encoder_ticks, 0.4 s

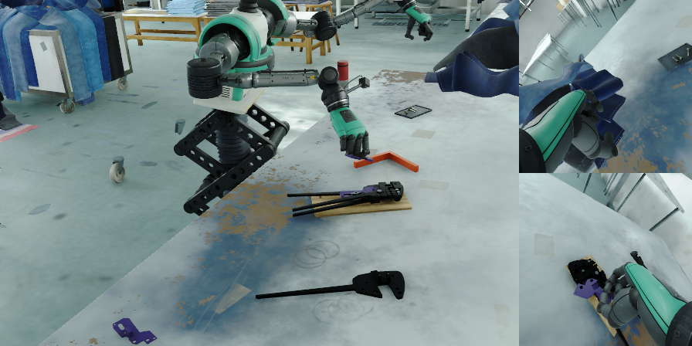R joints 42 88 -35 105 53 -72 73, 504 -515 101, -1 2 -100, 65 -76 -2, 0, tips 21 39 107, 19 55 107, 7 45 63, -10 43 56, -22 42 50. L joints 72 50 -23 62 69 -85 -33, 636 449 182, -1 2 -100, -89 46 2, 27, tips 16 -18 107, 16 -76 107, 6 -44 74, -10 -40 66, -21 -39 60. Torso joints 180. Base. Camera 676 -1855 720, -28 86 -43, 96 27 -9
2526,3052,1654,3247,2652,1224,2875,0,21,39,107,19,55,107,7,45,63,-10,43,56,-22,42,50,2872,2613,1789,2749,2834,1081,1671,27,16,-18,107,16,-76,107,6,-44,74,-10,-40,66,-21,-39,60,180,0,0,2048

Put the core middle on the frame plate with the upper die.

2515,3049,1654,3134,2639,1191,2949,0,21,55,95,22,41,98,7,45,63,-11,42,56,-21,42,50,2872,2613,1790,2748,2835,1081,1671,27,16,-18,107,16,-76,107,6,-44,73,-10,-40,66,-21,-39,60,180,0,0,2048
